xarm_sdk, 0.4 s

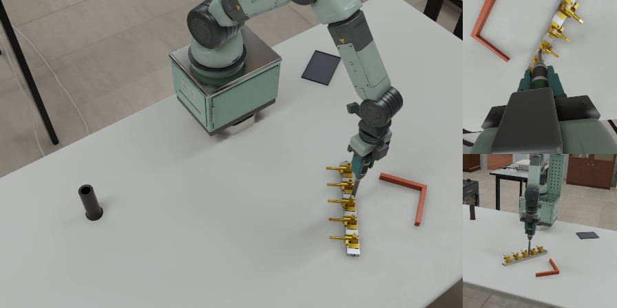R 482 90 176, 0 0 -100, 0 -100 0, 31. Camera 962 -648 1276, -50 35 -79, 57 82 0
arm.set_servo_cartesian([481.6, 90.2, 175.7, -179.9, -0.1, 0.0])
arm.set_gripper_position(285)

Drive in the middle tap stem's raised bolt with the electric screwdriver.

arm.set_servo_cartesian([481.6, 90.1, 198.9, -180.0, 0.1, 0.0])
arm.set_gripper_position(199)
